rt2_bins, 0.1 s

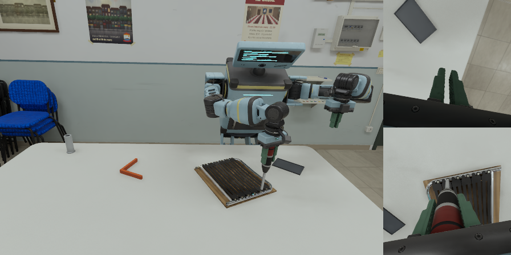R 623 -71 190, -1 -1 -100, 43 -90 0, 37. L 438 297 275, 0 0 -100, 0 100 0, 9. Base. Camera 1411 -408 654, -92 2 -38, 1 100 2

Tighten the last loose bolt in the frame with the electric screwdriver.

0 125 132 128 130 128 126 193 128 128 128 128 128 128 233 128 128 128
